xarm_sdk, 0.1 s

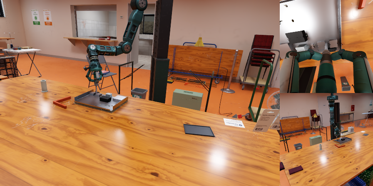R 396 203 119, -2 -1 -100, 36 -93 1, 24, tips 0 -21 134, 18 10 134, -17 10 133. Base. Camera 231 1474 494, -12 -93 -34, -99 11 5
arm.set_servo_cartesian([396.4, 203.3, 118.6, 179.7, 1.0, 21.3])
arm.set_gripper_position(140)
arm.move_thumb(0.0, -20.7, 134.3)
arm.move_index(17.8, 10.3, 133.8)
arm.move_middle(-17.4, 10.0, 133.3)
base.move(0.0, 0.0, 0.0)

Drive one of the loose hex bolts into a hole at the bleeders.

arm.set_servo_cartesian([396.4, 203.1, 114.9, 179.6, 1.2, 21.3])
arm.set_gripper_position(55)
arm.move_thumb(1.0, -7.8, 125.4)
arm.move_index(4.7, -3.8, 121.9)
arm.move_middle(-5.3, 4.0, 125.5)
base.move(0.2, 0.0, 0.0)
